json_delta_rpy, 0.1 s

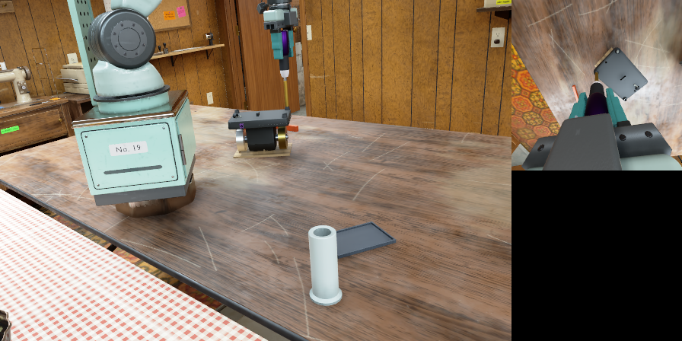R 367 319 280, 0 0 -100, -73 -68 1, 35. Camera 243 -975 408, 0 94 -35, 99 -4 -10

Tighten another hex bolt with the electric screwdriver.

{"arm": {"grip": 0.00}}
